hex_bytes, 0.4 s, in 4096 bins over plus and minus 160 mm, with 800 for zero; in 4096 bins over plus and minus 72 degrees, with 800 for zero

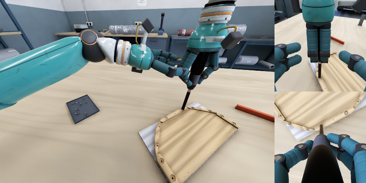R 183 144 262, 3 100 -6, -100 3 -6, 19, tips 0 -18 144, 12 19 146, -12 18 146. L 121 96 258, 97 22 6, 6 0 -100, 62, tips 0 40 139, 12 -39 140, -12 -39 140. Base. Head 12 36. Camera 298, 0 59 81, 100 0 0

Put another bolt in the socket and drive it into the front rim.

7FE803813800800800F798007C082A80083382080083B82185D807A0A7FB8D38008858007E57E38008267CB80082A7CB800800800800800
